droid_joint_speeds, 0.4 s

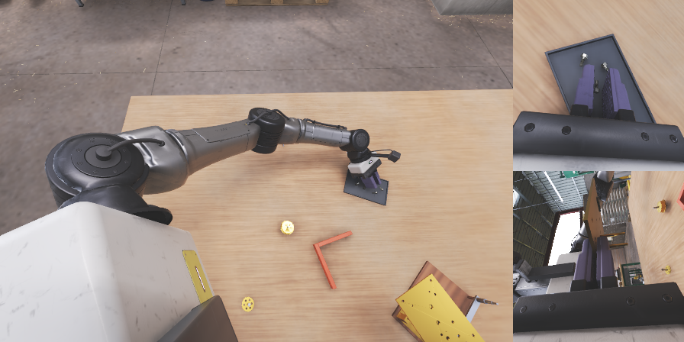R joints 42 70 -62 100 -11 62 -16, 440 -279 235, -1 100 0, 0 0 -100, 3. L joints 55 17 -70 44 124 -51 98, 656 60 26, 14 -84 -53, -97 -21 8, 14. Torso joints 337. Base. Head 62 68. Camera 186 50 700, 17 33 -93, 88 -47 0

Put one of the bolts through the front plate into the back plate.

[0.00, 0.00, 0.00, 0.00, 0.00, 0.00, 0.00, 1.00, 0.00, 0.00, 0.00, -0.01, 0.00, 0.00, 0.00, 1.00, 0.000, 0.000, 0.000, 0.000, 0.00, 0.00]
